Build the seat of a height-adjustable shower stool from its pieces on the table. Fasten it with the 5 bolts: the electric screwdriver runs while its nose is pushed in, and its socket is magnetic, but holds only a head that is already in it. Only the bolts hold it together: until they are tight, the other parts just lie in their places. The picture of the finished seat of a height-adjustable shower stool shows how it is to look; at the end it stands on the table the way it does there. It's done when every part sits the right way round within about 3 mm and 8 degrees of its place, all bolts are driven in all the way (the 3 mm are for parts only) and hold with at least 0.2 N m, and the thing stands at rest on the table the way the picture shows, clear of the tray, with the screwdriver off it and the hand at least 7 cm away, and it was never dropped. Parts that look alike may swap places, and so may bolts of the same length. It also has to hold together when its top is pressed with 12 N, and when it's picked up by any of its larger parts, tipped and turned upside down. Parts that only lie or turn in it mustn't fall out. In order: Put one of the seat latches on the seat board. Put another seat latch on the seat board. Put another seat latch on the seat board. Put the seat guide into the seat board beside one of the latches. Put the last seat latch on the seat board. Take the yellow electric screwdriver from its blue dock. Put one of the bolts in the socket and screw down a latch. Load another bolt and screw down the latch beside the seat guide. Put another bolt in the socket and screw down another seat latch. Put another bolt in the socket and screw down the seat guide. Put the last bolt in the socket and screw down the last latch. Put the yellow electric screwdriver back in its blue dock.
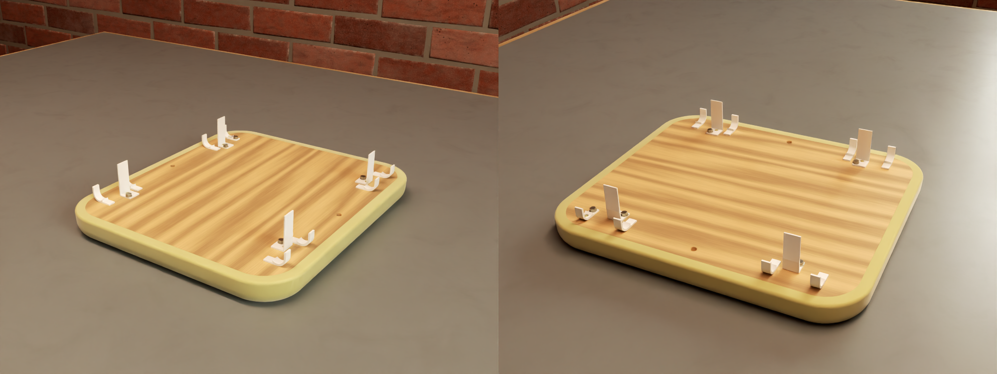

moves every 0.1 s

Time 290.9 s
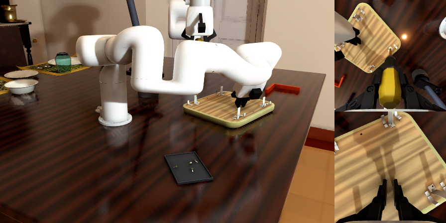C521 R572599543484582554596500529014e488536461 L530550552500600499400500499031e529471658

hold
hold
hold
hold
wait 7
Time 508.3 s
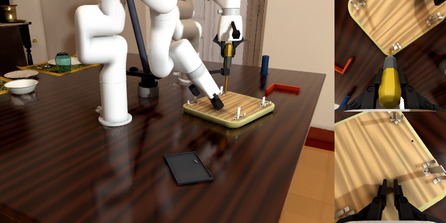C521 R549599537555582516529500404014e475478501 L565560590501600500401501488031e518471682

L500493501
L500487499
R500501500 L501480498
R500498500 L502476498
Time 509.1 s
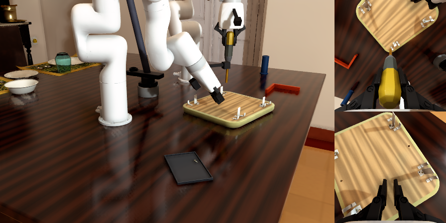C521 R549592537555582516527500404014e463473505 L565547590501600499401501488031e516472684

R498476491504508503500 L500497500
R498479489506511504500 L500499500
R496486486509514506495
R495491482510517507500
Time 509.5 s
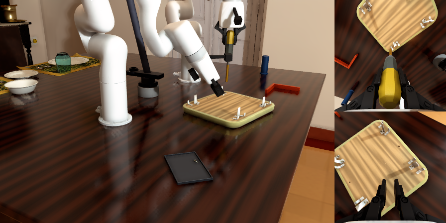C521 R547583532552584515511510401017e446470514 L565547590500600500401500488031e517472684

R495493479511521508500
R492495472513526509500
R491495468514529510500
R491495468514530510500
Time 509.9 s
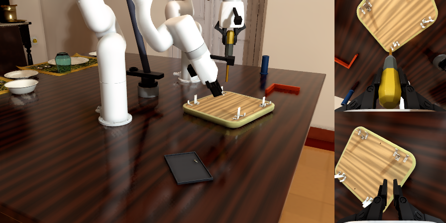C521 R544581522546588513474527407013e436471525 L565547590501600500401500488031e517472684

R493495468514531510500
R492497467513531510500
R492498468512531510500
R492499468512532510500e507499506
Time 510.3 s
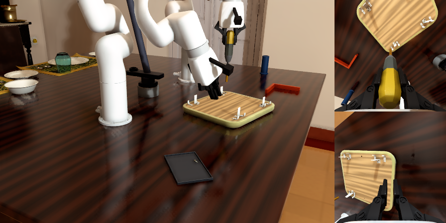C521 R541580508538592511432536436013e436471531 L565547590501600500401501488031e516472684

R493500470511531509500
R491500468510533509500
R492500469509533509500
R492501469509533509500
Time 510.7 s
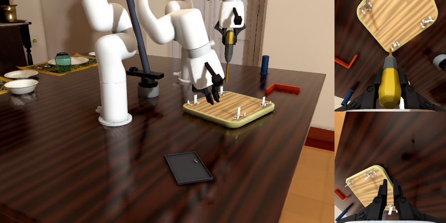C521 R538579495531595509407532480013e440471533 L565547590501600500401501488031e516472684

R492502469508533509500
R492502468507533508500
R492503469507533508500
R491503469506533508500
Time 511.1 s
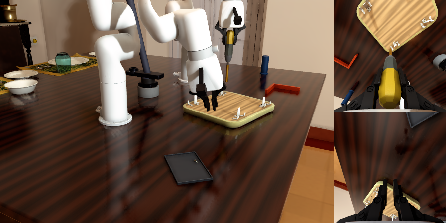C521 R535581482523597507407520529013e447470531 L565547590501600499401501488031e516472684

R491503469505534508500
R491504470504534508500
R492505469504534507500
R492505468503534507500
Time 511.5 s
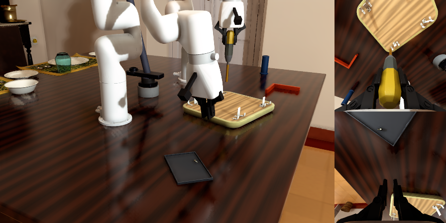C521 R531582469515599504431507572013e453469526 L565547590501600499401501488031e516472684

R492507468503535507500
R492507469502535507500
R491509469501535507500
R491510470500534506500
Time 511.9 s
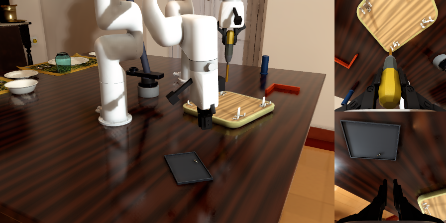C521 R528585455506600502475499597013e459470518 L565547590501600499401501488031e516472684

R492514473500530505500
R494517477499525504500
R496523486499517503500
R498526492500509502500
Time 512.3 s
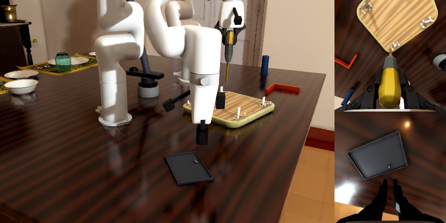C521 R525593446501600500512500599013e465473509 L565547590501600499401501488031e516472684

R499525498500504501500
R500518499
R501510500
hold
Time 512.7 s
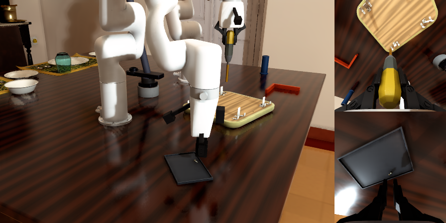C521 R525601445500600501516499599013e468475504 L565547590501600499401501488031e516472684

hold
hold
hold
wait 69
R498501501
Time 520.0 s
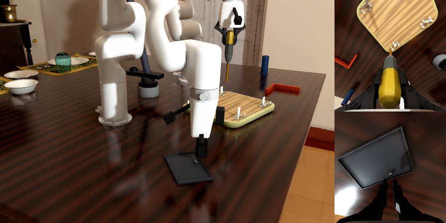C521 R525601445500600500515500599013e468475504 L565547590501600500401501488031e516472684

R494503502500502500500
R489506502500503500500
R485508502500504500500
R485510503500504500500
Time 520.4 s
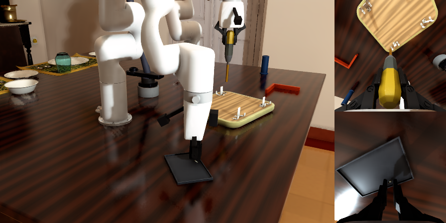C521 R520604446500600501520500598013e468475504 L565547590501600499401501488031e516472684

R491509503
R497506502500501500500
R499503500
hold
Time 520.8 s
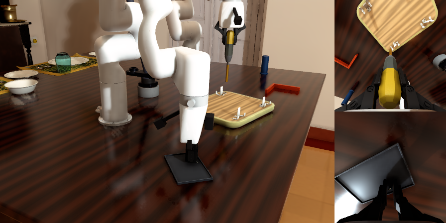C521 R518606447500600501522500598013e468475503 L565547590501600500401501488031e516472684

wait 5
R500500501
R500501501
R500502500
R500503500
hold
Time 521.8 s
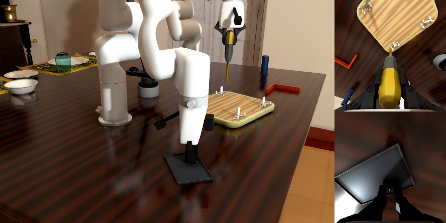C521 R518606447500600501522500598013e468475503 L565547590501600500401501488031e516472684

R500501500
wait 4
R500501500500500500494
R500501500500500500494
R500501500500500500494
R500501500500500500490
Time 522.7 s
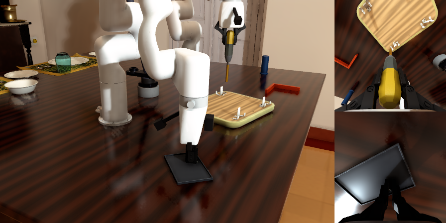C521 R518607447500600500521500598007e468475503 L565547590501600499401501488031e516472684

hold
hold
hold
hold
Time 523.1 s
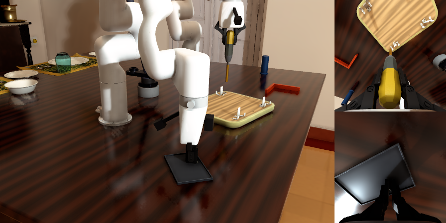C521 R518607447500600500522500598006e468475503 L565547590501600500401501488031e516472684

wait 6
R499500500
R495499500
R490499499
R487499497
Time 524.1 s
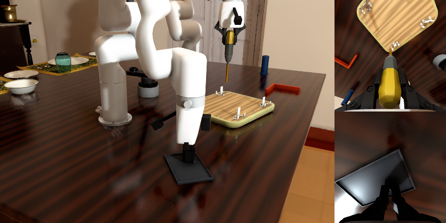C521 R516606446500600500521500598006e467475503 L565547590501600500401501488031e516472684

R487499497
R490500498
R495501499
R498501499500501500514
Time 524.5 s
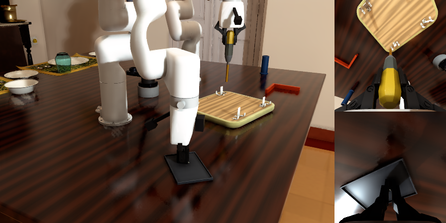C521 R512607446500600500522500598006e466474504 L565547590501600500401501488031e516472684

R500500499500500500505
R500500500500500500500
R500500500
hold
